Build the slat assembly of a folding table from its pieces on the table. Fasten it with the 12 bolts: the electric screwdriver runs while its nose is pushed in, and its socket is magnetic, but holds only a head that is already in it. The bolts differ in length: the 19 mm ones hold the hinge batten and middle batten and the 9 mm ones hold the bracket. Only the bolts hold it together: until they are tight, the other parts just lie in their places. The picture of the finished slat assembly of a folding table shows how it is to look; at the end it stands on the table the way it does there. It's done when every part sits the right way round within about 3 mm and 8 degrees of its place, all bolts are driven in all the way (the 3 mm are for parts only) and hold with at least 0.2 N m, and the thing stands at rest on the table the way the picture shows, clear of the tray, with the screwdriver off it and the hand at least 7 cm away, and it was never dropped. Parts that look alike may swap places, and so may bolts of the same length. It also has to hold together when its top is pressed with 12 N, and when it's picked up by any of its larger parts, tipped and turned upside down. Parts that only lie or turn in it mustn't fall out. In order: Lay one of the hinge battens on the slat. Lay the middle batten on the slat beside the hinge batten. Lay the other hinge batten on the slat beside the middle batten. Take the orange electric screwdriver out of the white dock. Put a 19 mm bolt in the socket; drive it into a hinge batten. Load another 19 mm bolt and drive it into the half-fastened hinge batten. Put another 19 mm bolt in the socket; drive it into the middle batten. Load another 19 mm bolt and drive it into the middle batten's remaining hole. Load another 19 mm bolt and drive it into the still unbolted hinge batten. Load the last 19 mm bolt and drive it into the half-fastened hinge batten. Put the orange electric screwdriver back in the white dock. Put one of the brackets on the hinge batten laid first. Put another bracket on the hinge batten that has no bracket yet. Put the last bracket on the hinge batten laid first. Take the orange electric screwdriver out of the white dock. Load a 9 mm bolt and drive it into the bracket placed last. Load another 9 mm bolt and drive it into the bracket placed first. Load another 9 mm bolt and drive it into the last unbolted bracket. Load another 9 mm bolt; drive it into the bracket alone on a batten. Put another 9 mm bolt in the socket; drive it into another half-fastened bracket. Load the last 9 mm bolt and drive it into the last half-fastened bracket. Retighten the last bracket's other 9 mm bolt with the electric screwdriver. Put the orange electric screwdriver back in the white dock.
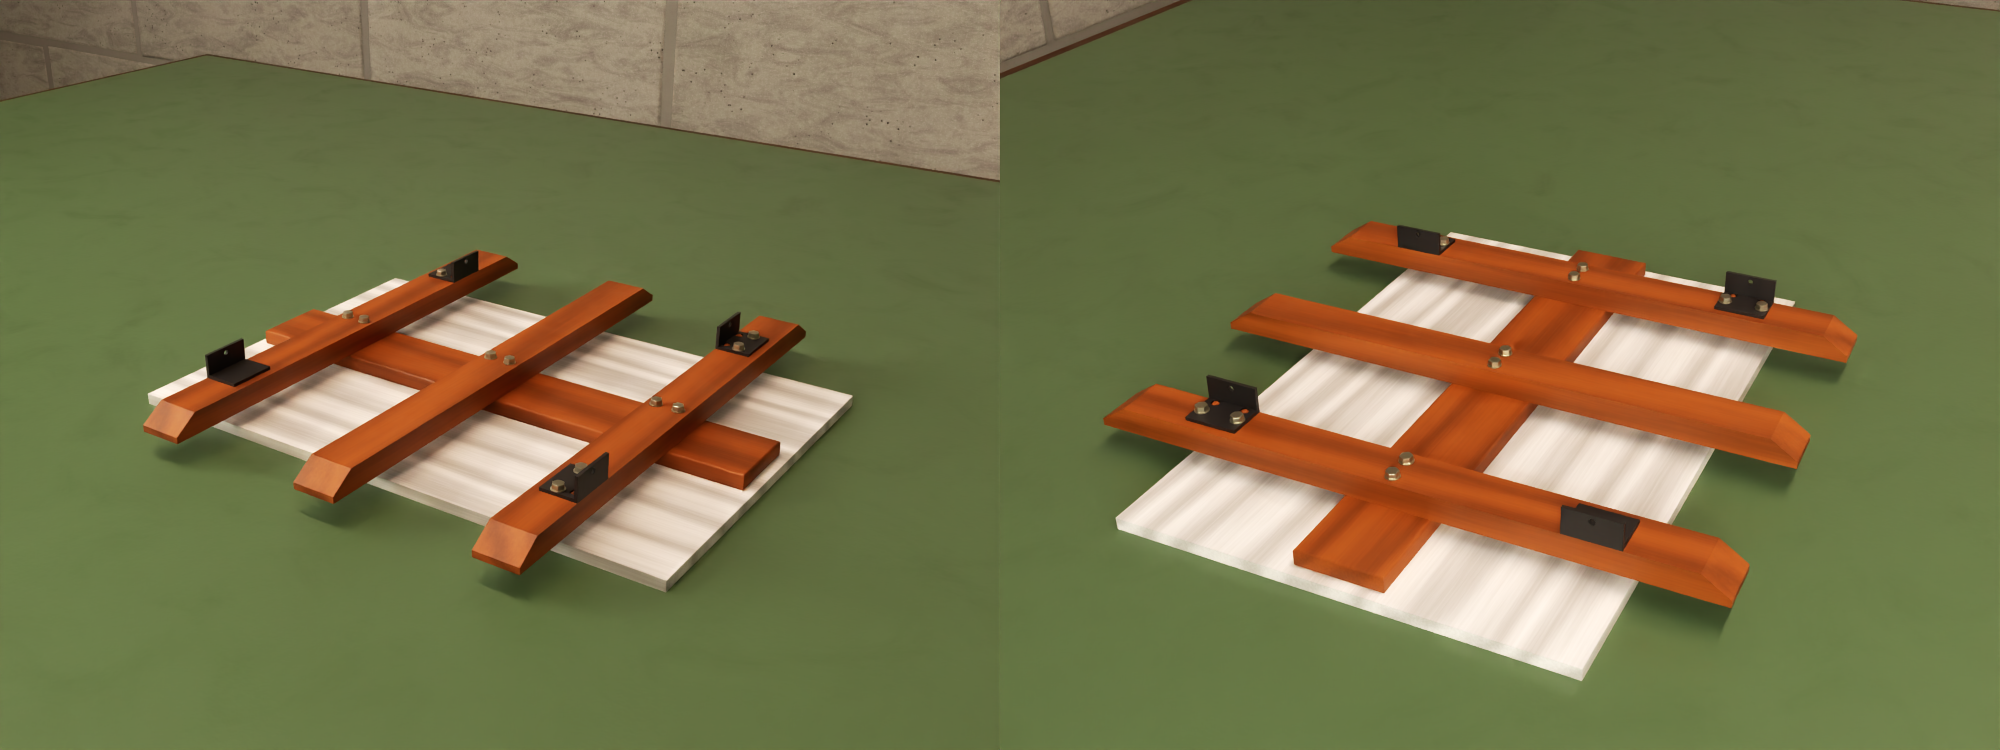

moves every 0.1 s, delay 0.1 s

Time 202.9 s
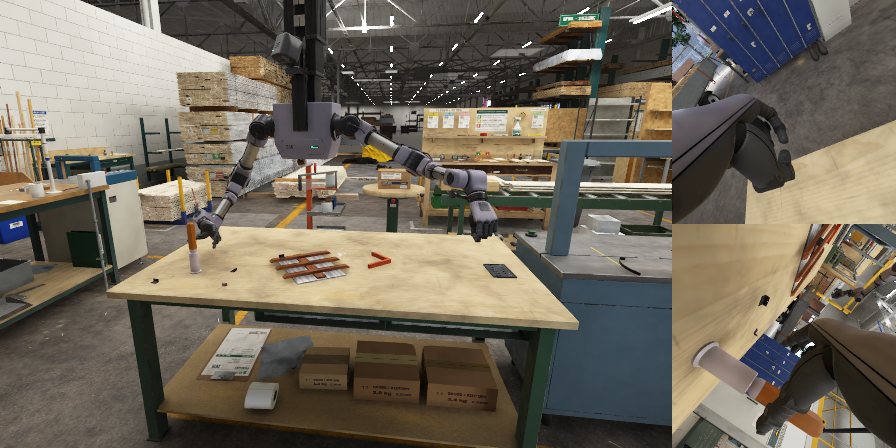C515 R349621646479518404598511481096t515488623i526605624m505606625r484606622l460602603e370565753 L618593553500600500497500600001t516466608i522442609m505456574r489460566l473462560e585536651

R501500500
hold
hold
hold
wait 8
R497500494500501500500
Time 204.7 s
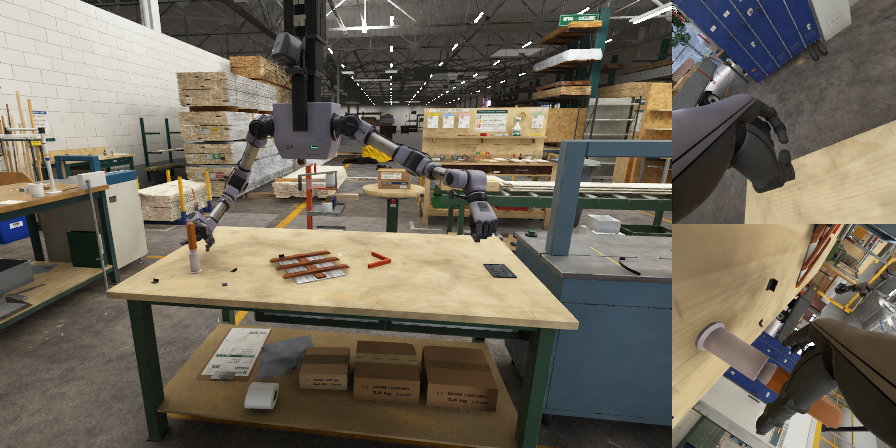C515 R344622635479518404597511480096t515488623i526605624m505606625r484606622l460602603e369569744 L618593553500600500497500600001t516466608i522442609m505456574r489460566l473462560e585536651

R490502472
R493501480
R496500490
R498500496
hold
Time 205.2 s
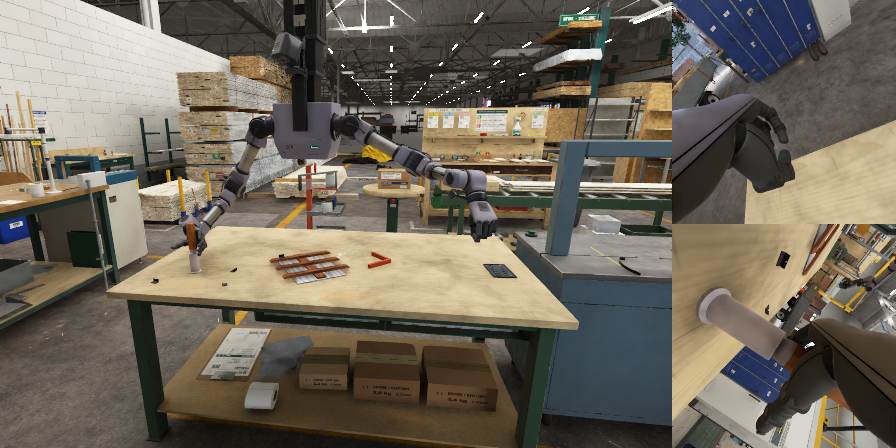C515 R340622624479518404597511480096t515488623i526605624m505606625r484606622l460602603e368573730 L618593553500600500497500600001t516466608i522442609m505456574r489460566l473462560e585536651

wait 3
R499499498
R498498496
R498498495
R498498496
hold
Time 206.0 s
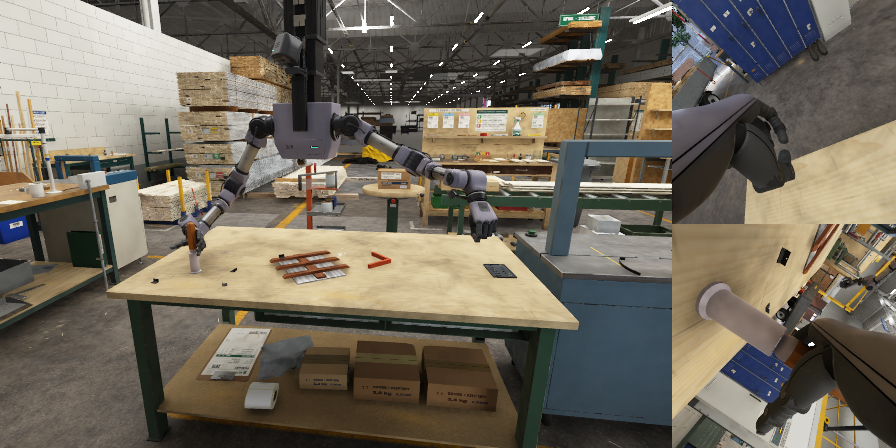C515 R340622623479518404597511480096t515488623i526605624m505606625r484606622l460602603e368573729 L618593553500600500497500600001t516466608i522442609m505456574r489460566l473462560e585536651

hold
hold
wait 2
Rt501502501i499494502m500499500
Rt506518504i497466500m500479499r501491501l500498501
Rt514548499i495437478m500445481r503463496l505477507
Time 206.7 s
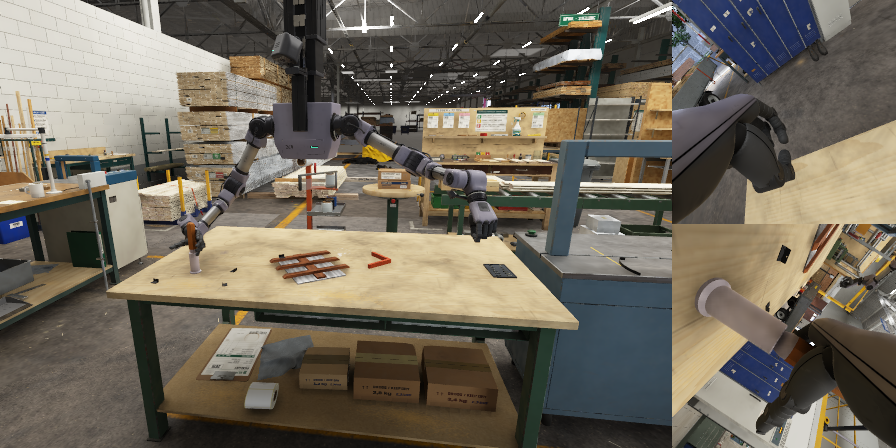C515 R339621622479518404597511480096t516489624i526602626m505605625r484606622l460602603e368573729 L618593553500600500497500600001t516466608i522442609m505456574r489460566l473462560e585536651

Rt516561488i496443446m500438454r505432465l511446496
Rt512554479i499473441m500459443r504443441l513436467
Rt506534479i501499465r501472447l507460446
Rt503512489i501506484m500499482l502487458
R501502505500500500500t501507494i501505488m500503486r500502488l499502480
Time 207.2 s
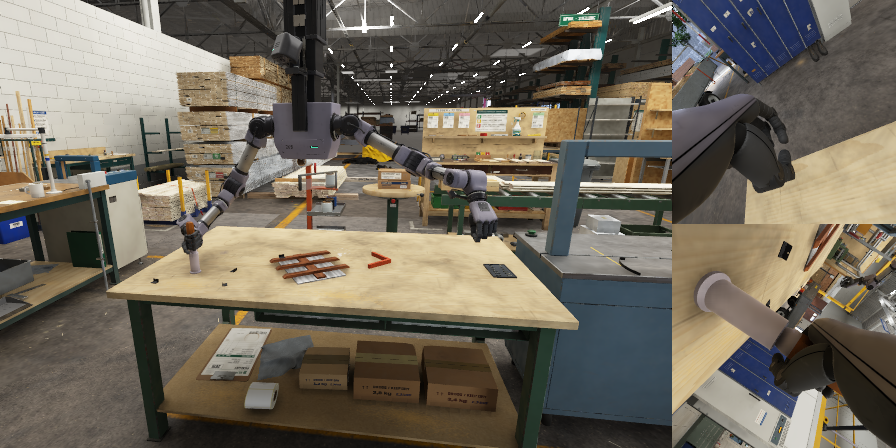C515 R339621621478517404597511480000t534559607i521537575m505537576r489534572l474533569e368573728 L618593553500600500497500600001t516466608i522442609m505456574r489460566l473462560e585536651

R502502505i501505487m500504486r500502488l499505488
R502501505t500504497i501506487m500504486r499503487l499504488
R502494503499499502500i501507486m500506487r499504486l499505486
R501485501497498505500i501508486m500507486r499505485l498506486
R500476500497498504500i501508485m500507485r499506485l498507485
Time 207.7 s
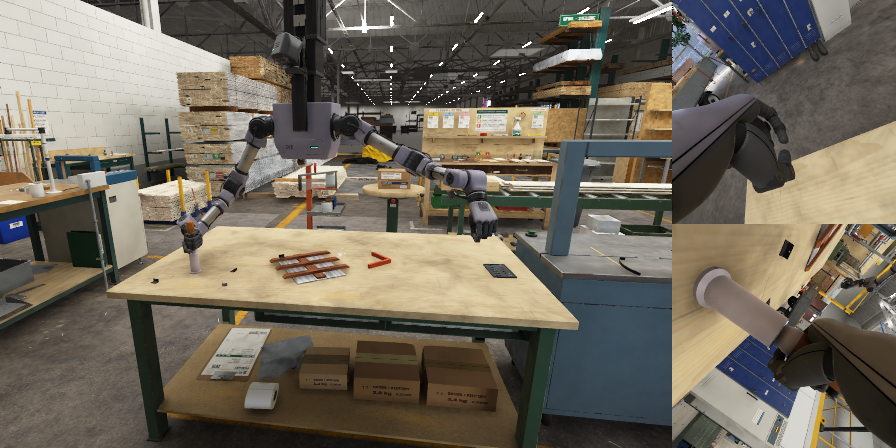C515 R339619621479514403597513481000t535562603i521537573m505537573r489533569l474531566e368573728 L618593553500600500497500600001t516466608i522442609m505456574r489460566l473462560e585536651

R499471499m500508484r499507485l498508485
R498468498m500509485r499508484l498508484
R499468500m500509484
R500468501i501508486
R500468500r499508484l498508484
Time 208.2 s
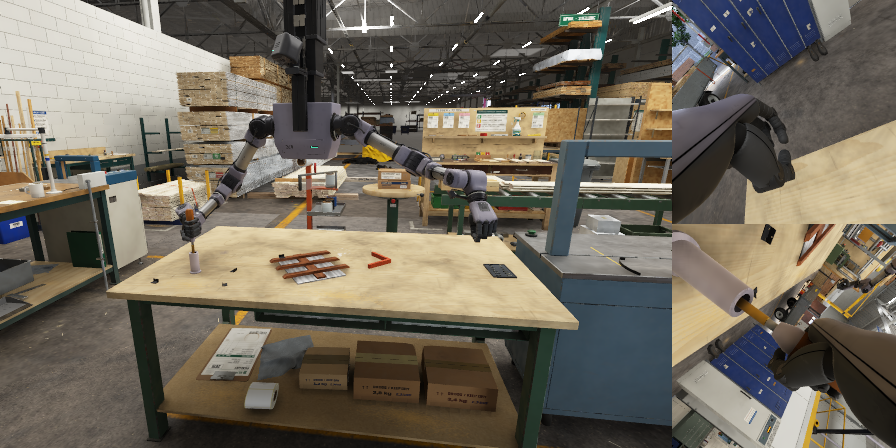C515 R339605621480512403597515482000t535562603i521537571m505536571r489532568l475530565e363568735 L618593553500600501497499600001t516466608i522442609m505456574r489460566l473462560e585536651

R500469500i501507486m500509484
R500472500i501507485r499508484l498508484
R500482501500500500500r499508484l498508484
R500493500
Rr499509484l498509484
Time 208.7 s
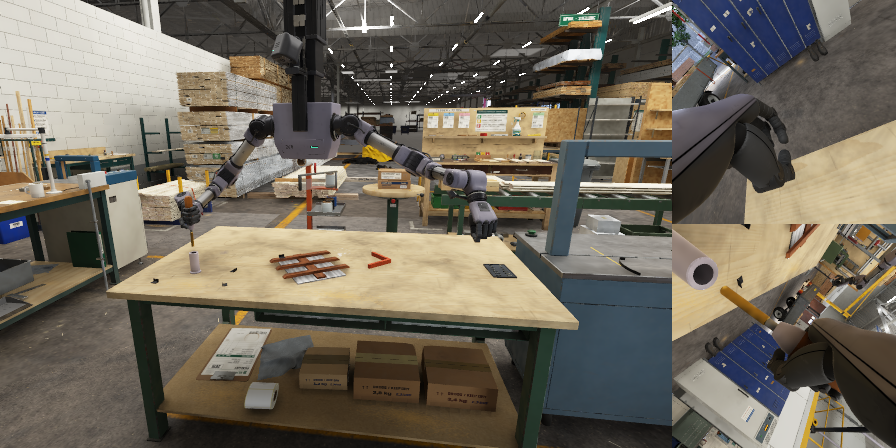C515 R339592621480512403597515482000t536562604i521536570m505535570r490531566l475529563e356561742 L618593553500600501497500600001t516466608i522442609m505456574r489460566l473462560e585536651

hold
hold
hold
R500499500501500500500r499509484
Rl498509484
hold
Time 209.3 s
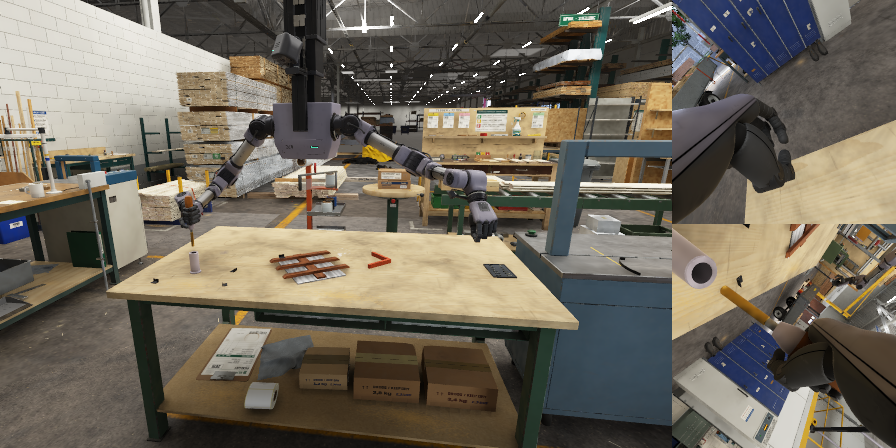C515 R340592621480512403597515482000t536561604i521536570m505535570r490531566l475529563e356561741 L618593553500600500497500600001t516466608i522442609m505456574r489460566l473462560e585536651

hold
hold
Ri501508485
Rm500510486
hold
hold
hold
hold
hold
hold
Rr499509484
hold
hold
hold
hold
hold
hold
hold
Rm500511487
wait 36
Rl498509485
hold
hold
hold
hold
hold
hold
hold
hold
R503492497500499500500
R508480492498497501500
R513466488496496502500
R518457487495495502500
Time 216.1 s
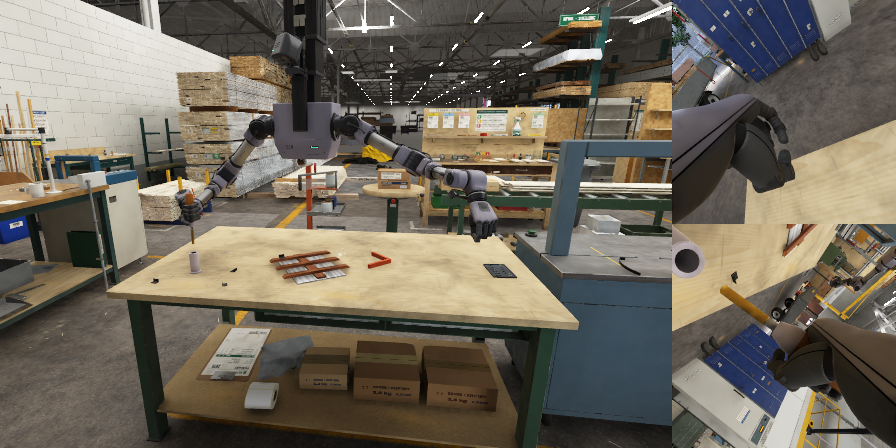C515 R343585618483508402597516484000t536561604i521536570m505535570r490531566l475529563e354559741 L618593553500600501497500600001t516466608i522442609m505456574r489460566l473462560e585536651

R526462486493492503500
R534472481490490504500
R540486475488488505500
R544495471487487506500
R545501471487487506500
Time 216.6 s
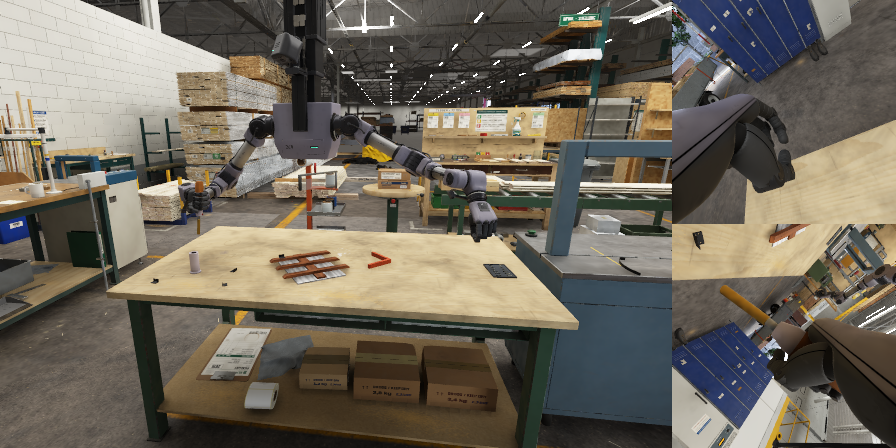C515 R358573610497492400598521496000t536561604i521536570m505535570r490531566l475529563e357564735 L618593553500600500497500600001t516466608i522442609m505456574r489460566l473462560e585536651

R548502471487486507500
R548500473488486507500r499509485
R547495474488487507500
R544488476488487507500
R544480478488487507500
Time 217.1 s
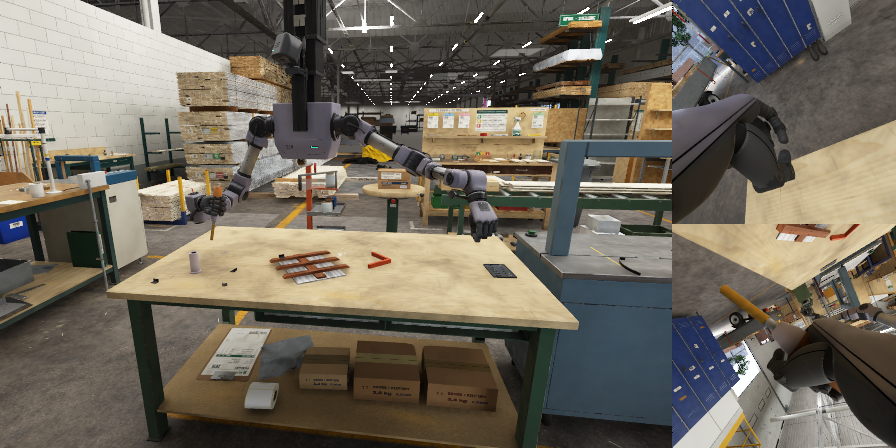C515 R383571596521469407594533510000t536561604i521536570m505535570r490531566l475529563e375577715 L618593553500600501497500600001t516466608i522442609m505456574r489460566l473462560e585536651

R544474480489488507500
R545473481489488508500
R545472482489488508500
R544471483489488508500
R543469487489488508500
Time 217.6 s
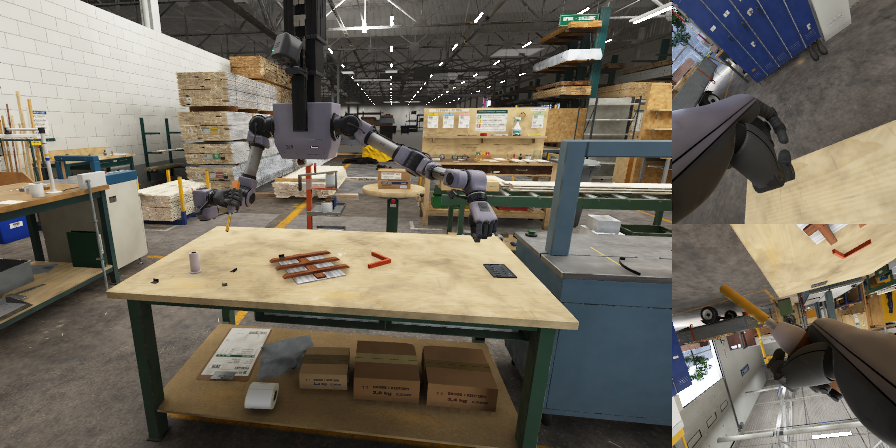C515 R407558588544454423585548520000t536561604i521536570m505535570r490531566l475529563e387579696 L618593553500600501497499600001t516466608i522442609m505456574r489460566l473462560e585536651

R543468491489488508500
R543468493489488508500
R543468491488488508500l498510486
R538471491489489508500
R532475493491491507500
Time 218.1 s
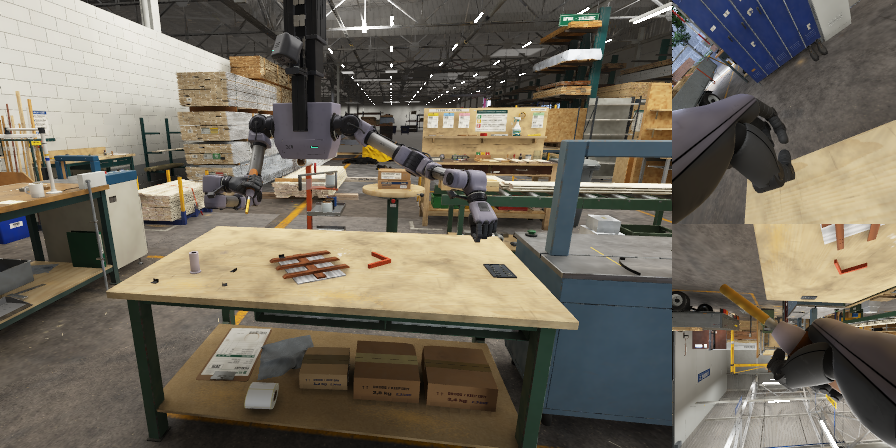C515 R430542584564447445573564524000t536561604i521536570m505535570r490531565l475529563e399576679 L618593553500600501497499600001t516466608i522442609m505456574r489460566l473462560e585536651

R521483496495494505500
R510492498498497503500
hold
hold
hold
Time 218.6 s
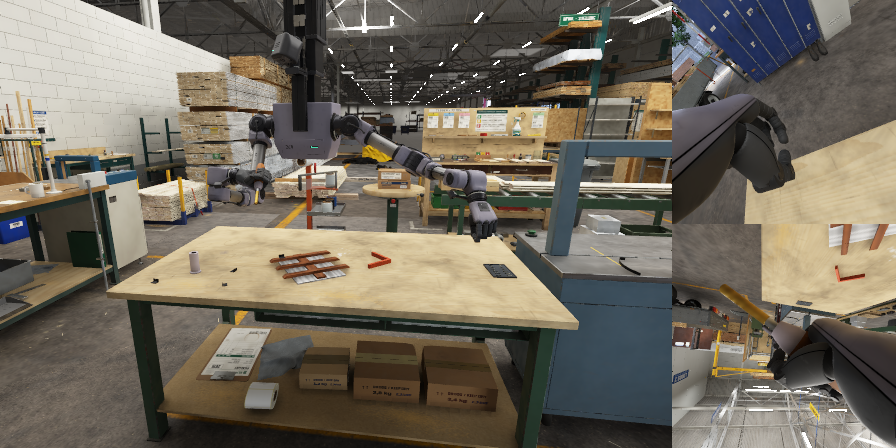C515 R438536583571447454568569524000t536561604i521536570m505535570r490531565l475529563e404572671 L618593553500600501497499600001t516466608i522442609m505456574r489460566l473462560e585536651

hold
B501500503
Rr499510486 B505499513
R500499500500500501500 B511499527
R501499499 B516498542
B521498554
